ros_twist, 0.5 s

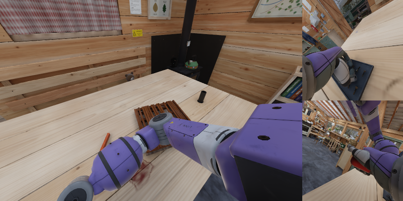R 185 203 93, -41 42 -81, -37 73 57, 0, tips 68 94 79, 22 45 84, 5 40 78, -11 37 71. L 422 418 -1, 12 11 -99, -71 -68 -16, 2, tips 17 -35 105, 18 -61 108, 7 -44 74, -10 -40 66. Base. Head -38 38. Camera 169 -54 512, 62 -49 -61, -62 -79 0

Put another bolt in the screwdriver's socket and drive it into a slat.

right_twist: {linear: {x: 0.000, y: 0.000, z: 0.000}, angular: {x: 0.00, y: 0.00, z: 0.00}}
right_gripper: {position: 0.000}
right_thumb: {thumb_x: 0.000, thumb_y: 0.000, thumb_z: 0.000}
right_index: {index_x: 0.000, index_y: 0.000, index_z: 0.000}
right_middle: {middle_x: 0.000, middle_y: 0.000, middle_z: 0.000}
right_ring: {ring_x: 0.000, ring_y: 0.000, ring_z: 0.000}
left_twist: {linear: {x: 0.001, y: 0.000, z: 0.000}, angular: {x: 0.00, y: 0.00, z: 0.00}}
left_gripper: {position: 0.000}
left_thumb: {thumb_x: 0.002, thumb_y: -0.017, thumb_z: -0.010}
left_index: {index_x: 0.002, index_y: 0.013, index_z: -0.006}
left_middle: {middle_x: 0.000, middle_y: 0.000, middle_z: -0.008}
left_ring: {ring_x: 0.000, ring_y: 0.000, ring_z: -0.008}
cmd_vel: {linear: {x: 0.000, y: 0.000}, angular: {z: 0.000}}
head: {pan: 0.00, tilt: 0.00}
